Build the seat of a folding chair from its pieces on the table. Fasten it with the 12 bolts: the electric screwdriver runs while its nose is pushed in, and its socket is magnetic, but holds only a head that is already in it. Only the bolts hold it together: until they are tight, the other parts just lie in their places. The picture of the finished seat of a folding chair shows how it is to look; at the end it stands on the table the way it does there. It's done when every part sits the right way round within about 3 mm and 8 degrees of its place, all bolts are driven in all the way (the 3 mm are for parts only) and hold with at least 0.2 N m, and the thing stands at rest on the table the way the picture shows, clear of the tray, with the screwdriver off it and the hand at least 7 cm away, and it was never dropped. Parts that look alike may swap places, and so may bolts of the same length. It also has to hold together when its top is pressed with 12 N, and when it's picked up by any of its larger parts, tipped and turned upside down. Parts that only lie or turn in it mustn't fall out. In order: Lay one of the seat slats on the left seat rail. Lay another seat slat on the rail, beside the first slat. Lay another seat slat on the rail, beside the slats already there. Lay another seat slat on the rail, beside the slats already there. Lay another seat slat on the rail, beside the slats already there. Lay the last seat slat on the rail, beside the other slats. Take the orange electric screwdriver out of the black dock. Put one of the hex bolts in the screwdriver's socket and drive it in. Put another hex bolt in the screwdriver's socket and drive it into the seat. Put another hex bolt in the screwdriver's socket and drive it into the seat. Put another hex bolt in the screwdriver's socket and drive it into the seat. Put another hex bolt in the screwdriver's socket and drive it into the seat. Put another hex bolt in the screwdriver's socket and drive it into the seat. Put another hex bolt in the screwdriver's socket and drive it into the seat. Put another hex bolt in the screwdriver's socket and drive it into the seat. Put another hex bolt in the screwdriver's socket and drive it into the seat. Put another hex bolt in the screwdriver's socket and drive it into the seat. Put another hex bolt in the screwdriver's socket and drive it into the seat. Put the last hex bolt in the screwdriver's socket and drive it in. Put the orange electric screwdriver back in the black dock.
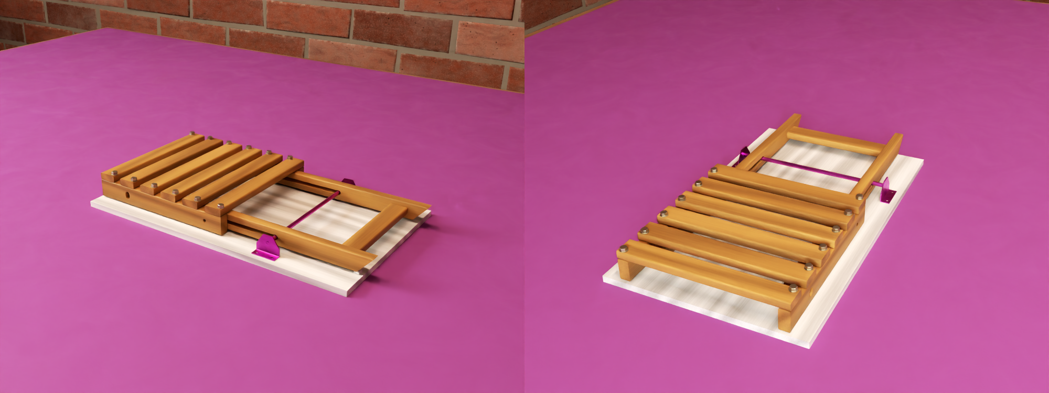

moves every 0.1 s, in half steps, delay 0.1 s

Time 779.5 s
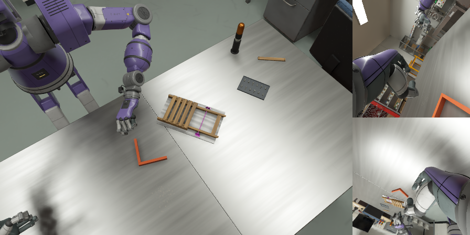C563 R377715268583501556500600500016t518525606i517568608m506544574r490541566e303700308 L445733347521579442530551580016t517475606i517431608m507456574r490460566e453697467

L482524466546472537500
L483530470550478538500
L490534478551488542500e518524416
L495532485546496545500
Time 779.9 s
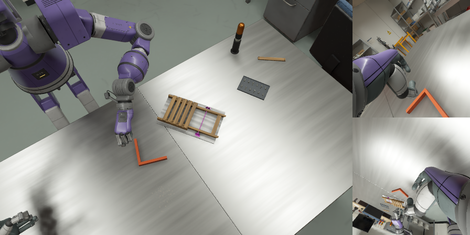C563 R377715268583501556500600500016t518525606i517568608m506544574r490541566e303700308 L442740342504597475505525597016t517475606i517431608m507456574r490460566e455705451

L500526492540504546500
L505520497533510543500
L508512501522512537500
L507508503513512529500
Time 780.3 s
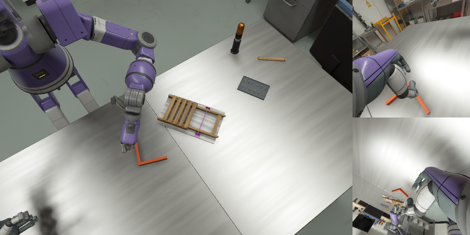C563 R377715268583501556500600500016t518525606i517568608m506544574r490541566e303700308 L441744342472596501508502600016t517475606i517431608m507456574r490460566e458704440

L506504503507508518500
L504502501502502509500
hold
L500500500500500500500
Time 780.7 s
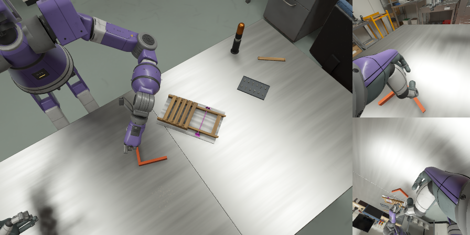C563 R377715268583501556500600500016t518525606i517568608m506544574r490541566e303700308 L442745342466594503510500600016t517475606i517431608m507456574r490460566e459705439

hold
hold
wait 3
B500502500
B500503500
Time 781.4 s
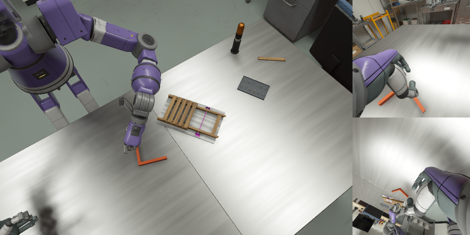C563 R377715268583500556500600500016t518525606i517568608m506544574r490541566e304700309 L442745342466594503510500599016t517475606i517431608m507456574r490460566e459705439

B500505500
B499507500
B499509500
B499511500
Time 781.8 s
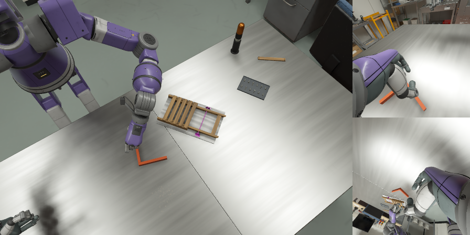C563 R379715270583500556500600500016t518525606i517568608m506544574r490541566e306700310 L443745344467594503510500599016t517475606i517431608m507456574r490460566e461705440

B499512500
B499513500
B499515500
B499517500
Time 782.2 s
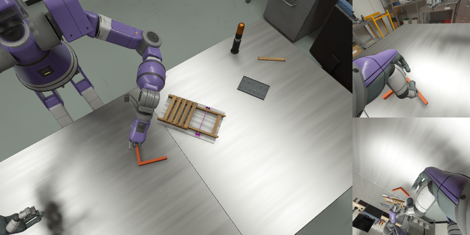C563 R383715273583500556500600500016t518525606i517568608m506544574r490541566e310700314 L447745347467594503510500599016t517475606i517431608m507456574r490460566e465705444

B499519500
B498520500
B498522500
B498523500
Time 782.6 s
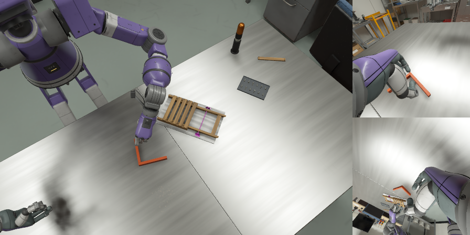C563 R389715278583500556500600500016t518525606i517568608m506544574r490541566e316700319 L454745352466594503510500599016t517475606i517431608m507456574r490460566e471705449

B498525500
B498526500
B498527499
B498528499
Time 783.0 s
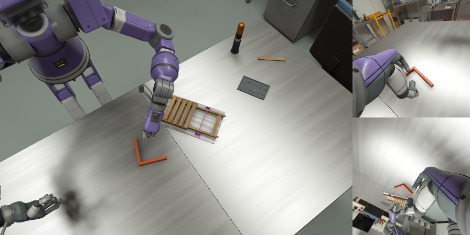C563 R398715285583501556500600500016t518525606i517568608m506544574r490541566e325700325 L463745359466594503510500599016t517475606i517431608m507456574r490460566e480705455

B498530500
B498532500
B498533500
B497534500
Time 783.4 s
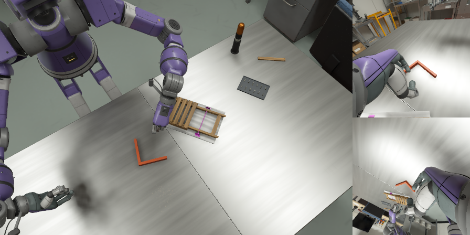C563 R407715292583500556500600500016t518525606i517568608m506544574r490541566e335700333 L472745366467594503510500599016t517475606i517431608m507456574r490460566e490705463

B497534500
B497535500
B497536500
B497537500
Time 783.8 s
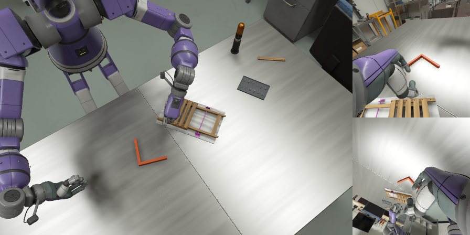C563 R420715302583500556500600500016t518525606i517568608m506544574r490541566e346700342 L484745376467594503510500599016t517475606i517431608m507456574r490460566e502705472

B497539499
B498539499
B497540500
B497541500
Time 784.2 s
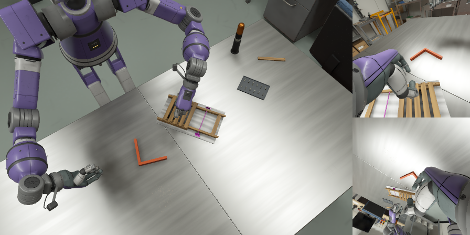C563 R433715312583500556500600500016t518525606i517568608m506544574r490541566e359700352 L497745386467594503510500599016t517475606i517431608m507456574r490460566e514705482

B497541500
B497542500
B497543500
B497543500
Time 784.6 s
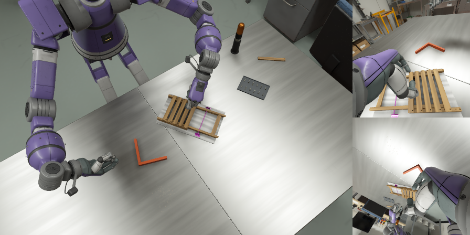C563 R444715321583500556500600500016t518525606i517568608m506544574r490541566e373700363 L509745395467594503510500599016t517475606i517431608m507456574r490460566e528705492

B497543500
B496543500
B496543499
B497543499
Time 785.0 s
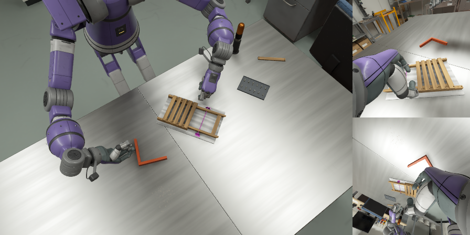C563 R458715332583500556500600500016t518525606i517568608m506544574r490541566e387700374 L523745406467594503510500599016t517475606i517431608m507456574r490460566e542705503

B497543500
B497543500
B497544500
B497543500
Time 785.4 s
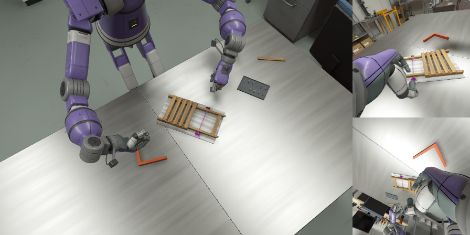C563 R474715344583500556500600500016t518525606i517568608m506544574r490541566e401700385 L539745418467594503510500599016t517475606i517431608m507456574r490460566e556705514

B496543500
B496543500
B497542500
B497542500
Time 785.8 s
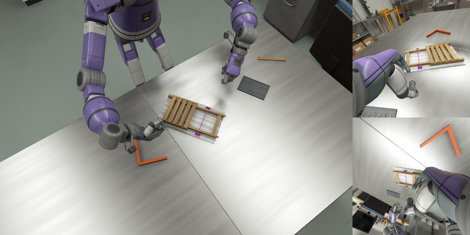C563 R488715355583500556500600500016t518525606i517568608m506544574r490541566e415700396 L553744429467594503510500599016t517475606i517431608m507456574r490460566e570705525

B497541499
B497541499
B497541500
B497540500
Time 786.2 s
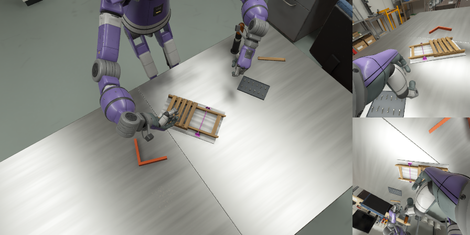C563 R500715364583500556500600500016t518525606i517568608m506544574r490541566e428700406 L564745438467594504511500599016t517475606i517431608m507456574r490460566e584705535

B497539500
B497537500
B497536500
B497536500
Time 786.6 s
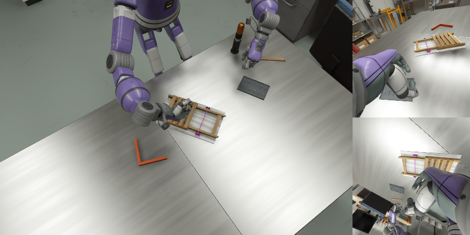C563 R512715374583501556500600500016t518525606i517568608m506544574r490541566e440700416 L577745448466594503511500599016t517475606i517431608m507456574r490460566e596705545

B498535500
B498535500
B498533500
B497532499
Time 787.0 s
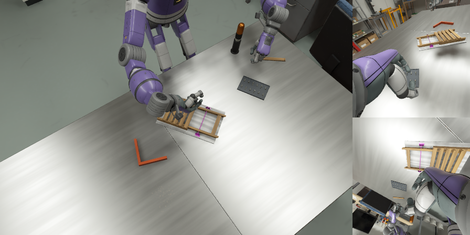C563 R525715384583501556500600500016t518525606i517568608m506544574r490541566e452700424 L590745458466594504511500599016t517475606i517431608m507456574r490460566e608705554

B497530499
B498529500
B498528500
B498527500
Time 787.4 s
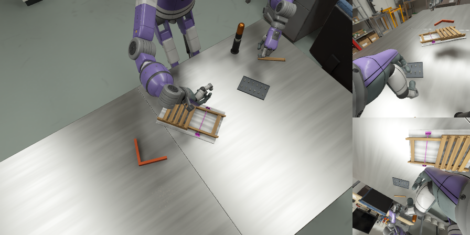C563 R533715391583501555500600500016t518525606i517568608m506544574r490541566e461700432 L598745464467594503511500599016t517475606i517431608m507456574r490460566e617705561

B498526500
B498523500
B498522500
B499520500
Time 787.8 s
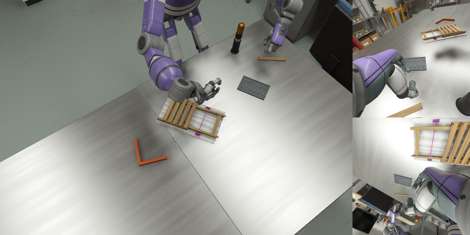C563 R542715397583501555500600500016t518525606i517568608m506544574r490541566e469700438 L607745471466594504511500599016t517475606i517431608m507456574r490460566e625705567

B499519500
B499518500
B498516500
B499514500
